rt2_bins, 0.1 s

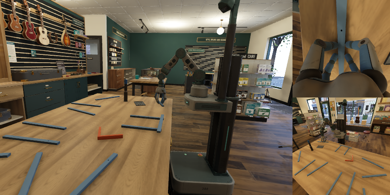R 363 -274 20, 0 0 -100, 83 -56 0, 37, tips 0 -26 158, 30 0 157, 0 30 157, -28 0 157. Base. Camera 474 1295 398, 2 -98 -21, -100 -3 4

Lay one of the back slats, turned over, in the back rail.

0 128 128 128 128 128 128 208 128 127 128 127 128 128 128 127 128 129 128 128 128 128 128
